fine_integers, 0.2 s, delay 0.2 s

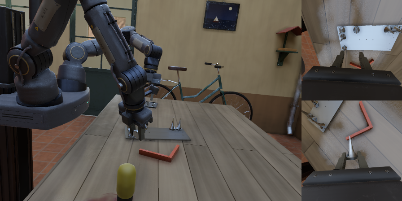R 452 -233 119, 10 42 -90, 79 -58 -18, 32. L 454 94 177, -6 -23 -97, 100 6 -7, 44. Base. Camera 509 -964 415, -3 97 -23, 99 5 9
45202,-23261,11883,-24947,-12087,-3905,3190,45410,9393,17748,20466,22034,-3202,4405,0,0,0

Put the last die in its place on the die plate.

44556,-13493,15057,-20614,-12879,-7750,46,45192,8127,21364,13313,26844,-5889,4405,5,-12,0
